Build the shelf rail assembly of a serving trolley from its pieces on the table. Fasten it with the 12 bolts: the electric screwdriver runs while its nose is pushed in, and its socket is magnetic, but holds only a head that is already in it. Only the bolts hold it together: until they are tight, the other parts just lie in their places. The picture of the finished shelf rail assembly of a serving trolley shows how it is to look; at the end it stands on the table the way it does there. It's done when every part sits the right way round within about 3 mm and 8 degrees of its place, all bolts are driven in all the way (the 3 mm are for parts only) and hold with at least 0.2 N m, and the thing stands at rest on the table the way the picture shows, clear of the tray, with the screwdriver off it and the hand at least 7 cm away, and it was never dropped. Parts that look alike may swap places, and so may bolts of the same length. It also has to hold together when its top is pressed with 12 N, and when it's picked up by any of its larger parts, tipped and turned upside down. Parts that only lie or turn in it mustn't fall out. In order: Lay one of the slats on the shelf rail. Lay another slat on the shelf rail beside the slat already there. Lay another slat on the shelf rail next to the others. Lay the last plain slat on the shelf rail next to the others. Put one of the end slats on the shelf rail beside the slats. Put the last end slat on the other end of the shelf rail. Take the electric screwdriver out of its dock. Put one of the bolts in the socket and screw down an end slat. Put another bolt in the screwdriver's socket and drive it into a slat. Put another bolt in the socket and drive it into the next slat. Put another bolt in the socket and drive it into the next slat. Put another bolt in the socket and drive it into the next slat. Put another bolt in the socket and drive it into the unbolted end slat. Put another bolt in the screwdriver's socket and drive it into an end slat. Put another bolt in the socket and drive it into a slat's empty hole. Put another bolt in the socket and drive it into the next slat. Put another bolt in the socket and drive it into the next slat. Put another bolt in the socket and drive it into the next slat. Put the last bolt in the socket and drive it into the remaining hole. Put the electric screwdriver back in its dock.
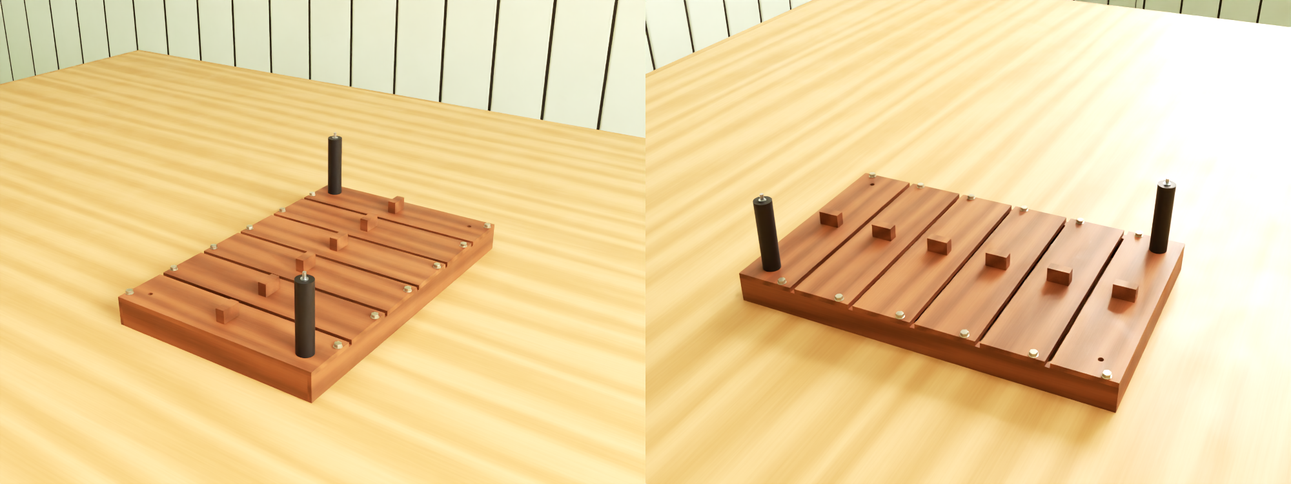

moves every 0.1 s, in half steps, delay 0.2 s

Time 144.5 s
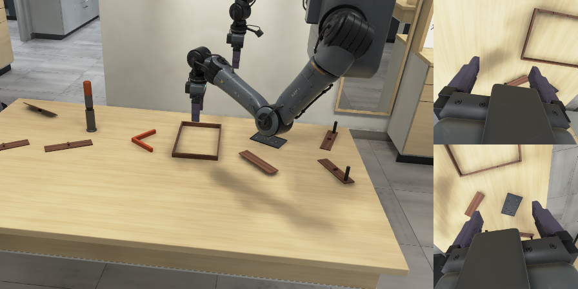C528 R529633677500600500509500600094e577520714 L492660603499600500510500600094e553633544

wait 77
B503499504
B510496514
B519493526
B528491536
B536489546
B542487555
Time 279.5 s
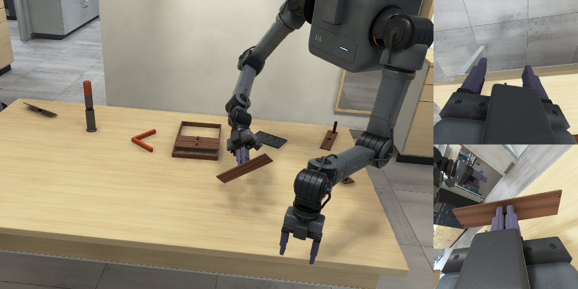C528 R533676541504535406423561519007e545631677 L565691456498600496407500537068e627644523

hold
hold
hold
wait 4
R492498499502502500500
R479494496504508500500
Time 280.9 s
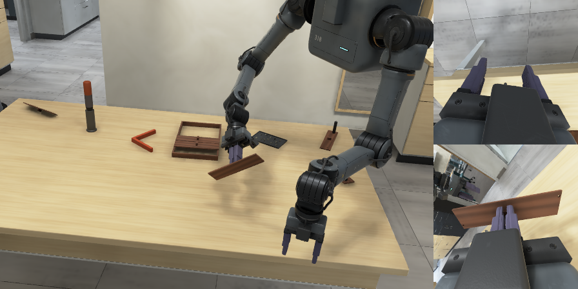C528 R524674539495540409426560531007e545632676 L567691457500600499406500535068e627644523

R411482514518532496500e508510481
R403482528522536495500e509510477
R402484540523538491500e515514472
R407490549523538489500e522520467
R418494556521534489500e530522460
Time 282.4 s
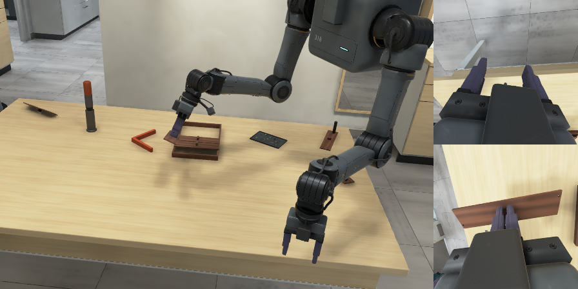C528 R471674588463589474506530595007e570644641 L567691457500600499406500535068e627644523

R507526576514514480500
R513528575512512479500
R522532572510510479500e498502518
R532532567510508479500
R546536569511510477500
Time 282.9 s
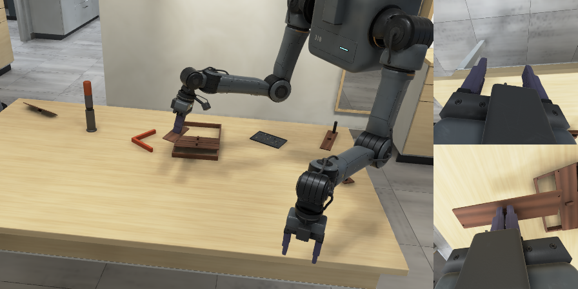C528 R472682610478597489524516596007e569644643 L567691457500600499406500535068e627644523

R549532561512508479500e505502542
R548524547508506483500
R542518531506506485500
R530512517505504489500
R513506509502502496500e499500512
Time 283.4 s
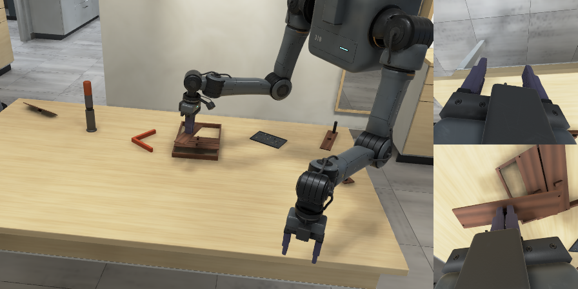C528 R485690625496600498533503594007e571645651 L567691457500600499406500535068e627644523

R502500502
hold
hold
R500500500
hold
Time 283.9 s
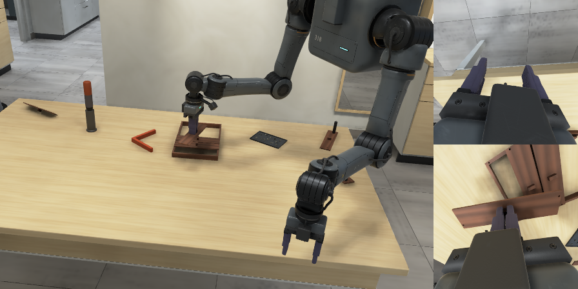C528 R487691627500600500535500594007e572645654 L567691457500600499406500535068e627644523

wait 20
R501500506500504500500
R502502516500510500500
R504502532500522500500
R508500551500534500500
R510500569500546500500
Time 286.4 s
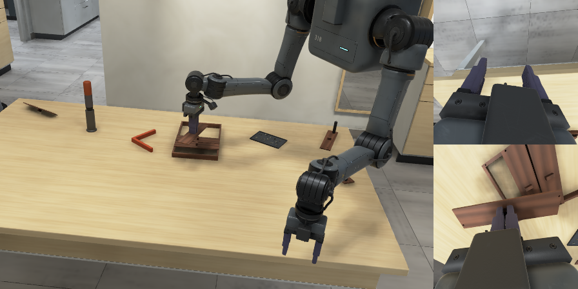C528 R488691629500600500540501592007e573645655 L567691457500600499406500535068e627644523

R510498583502558498500
R509496592502564498500
R509496596500564500500
R513500593502564500500
R513502591502564500500
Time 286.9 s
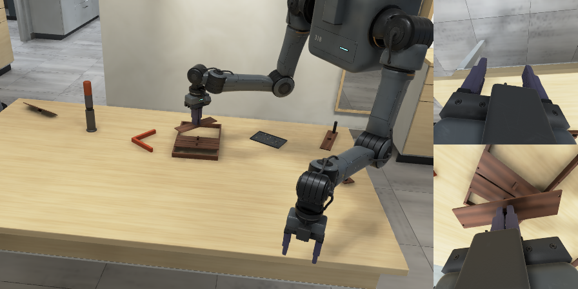C528 R490691651500600500580500560007e576645661 L567691457500600500406500535068e627644523

R510504587502560500500
R511510579502556500500
R510522565502546500500
R506536548500532500500
R501544526500518500500
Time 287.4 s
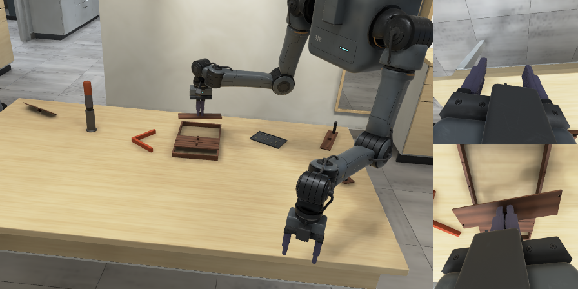C528 R493693675500600501600500506007e578645666 L567691457500600500406500535068e627644523

R499548510
R500542502
R500528500
R498514500
hold
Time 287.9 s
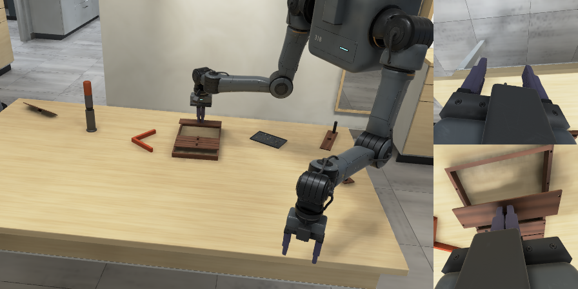C528 R494704680501600500600499494007e576646658 L567691457500600499406500535068e627644523

R500500500500502500500
hold
R500500498500500500500
hold
R500500500
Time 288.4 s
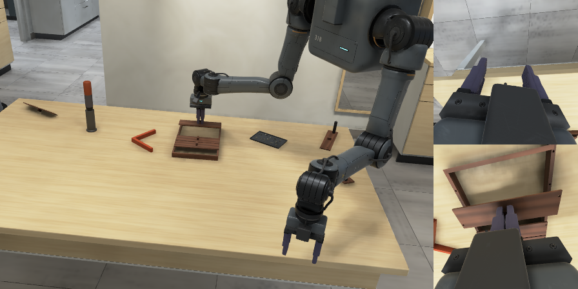C528 R494705681500600501600500494007e576646657 L567691457500600499406500535068e627644523

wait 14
R499502494
R499502488
R499504478
R499504472
R498508468
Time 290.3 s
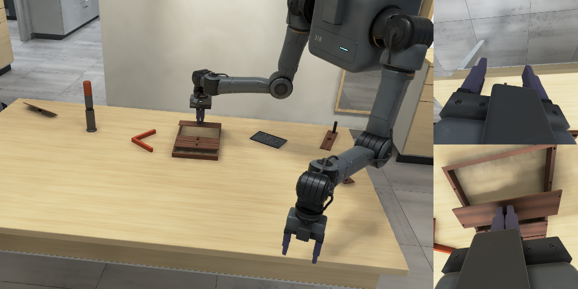C528 R494705679500600501600500494007e576646657 L567691457500600499406500535068e627644523

R498514468
R499518474
R498520482
R497520492
R500518498
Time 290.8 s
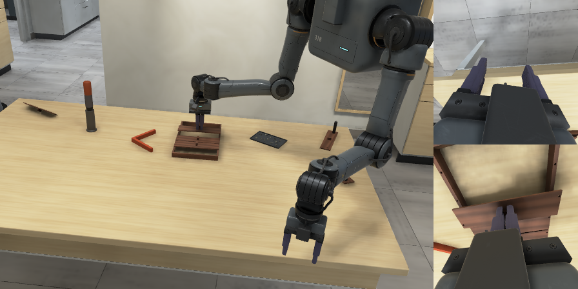C528 R493709671501600501600499494007e576646653 L567691457500600499406500535068e627644523

R500514500
R500510500
hold
R500502500
R500502500
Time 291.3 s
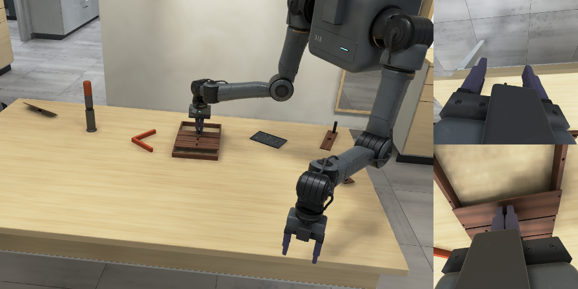C528 R493713670500600500600500494007e575646649 L567691457500600499406500535068e627644523

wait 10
R500500500500500500514
hold
hold
hold
hold
hold
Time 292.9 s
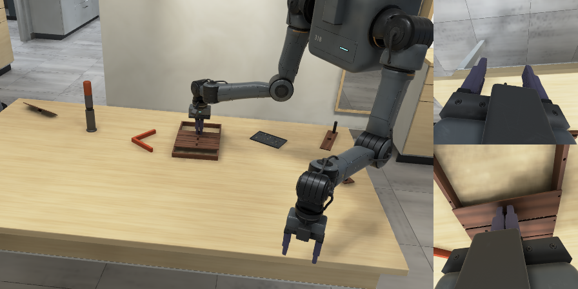C528 R493713670500600500600500494008e575646649 L567691457500600499406500535068e627644523

hold
R500498500
R500492500500500500505
R500480502
R500468502
R500452500
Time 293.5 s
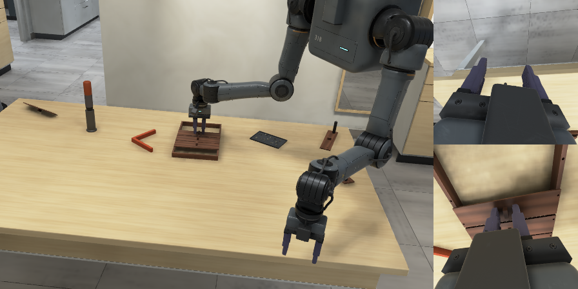C528 R493712670500600500600500494026e575646649 L567691457500600499406500535068e627644523

R500440500
R498436500
R500440498
R500456498
R500474498
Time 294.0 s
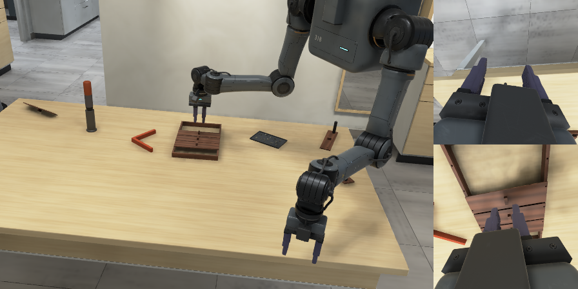C528 R493697670500600501600500494026e577645662 L567691457500600500406500535068e627644523

R500486500
hold
hold
hold
hold
hold
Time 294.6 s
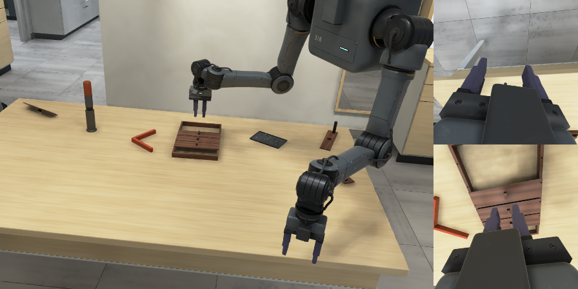C528 R493692670500600500600500494026e577644668 L567691457500600499406500535068e627644523

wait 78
B501495501
B503488503
B505481505
B506475506
B508469507
B510463509
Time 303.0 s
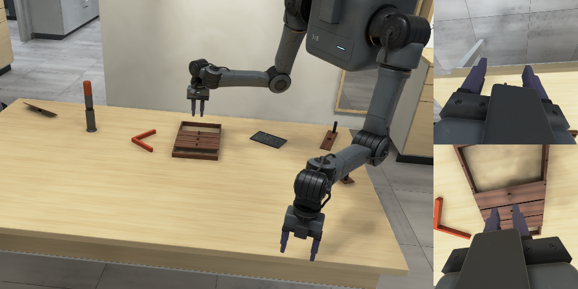C528 R489692672500600500600500495026e573644672 L565691460500600499406500534068e624644527

B511457510
B512452511
B513448513
B514444514
B516440514
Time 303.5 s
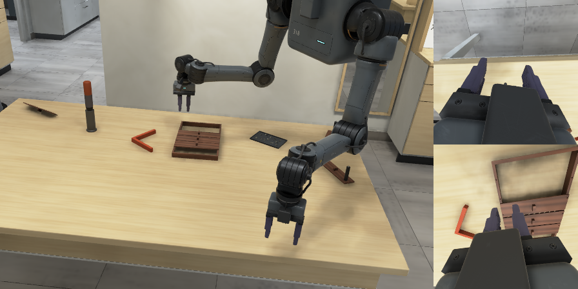C528 R473692685500600501600500498026e556644687 L555691475500600499405500531068e612644544

B517437515
B517435516
B517434516
B518433516
B518432516
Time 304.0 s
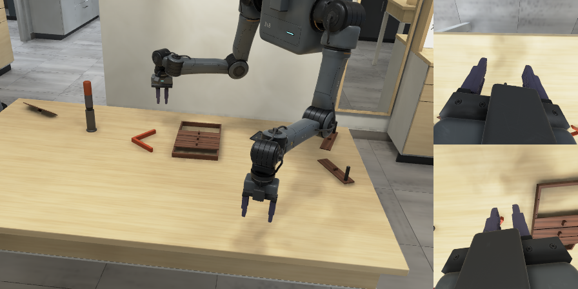C528 R445692703500600501600500504026e529644710 L540691499500600499403500526068e593644571

B518432516
B517433516
B517435516
B516438515
R500500498 B515441514
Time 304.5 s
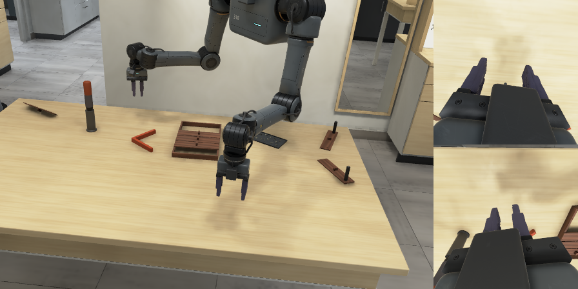C528 R413692722500600501599500510026e497644734 L521691524500600499402500520068e570644599

B514444514
B514448513
B512453511
B511458510
B509463509
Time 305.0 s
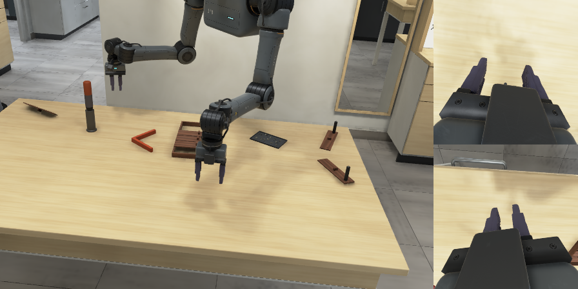C528 R385692736500600501599500516026e468644752 L504691544500600499401500514068e548644622

B508469507
B506476506
B504483504
B503489503
hold
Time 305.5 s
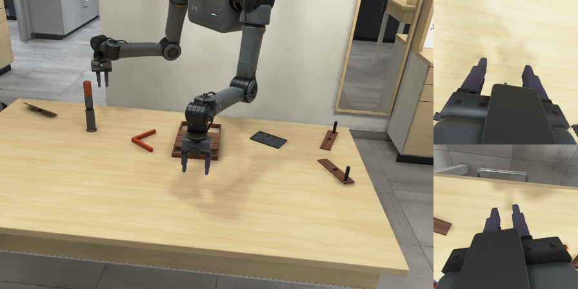C528 R368691744500600501598500519026e450644763 L493691556500600499401500511068e535644635

hold
hold
hold
hold
hold
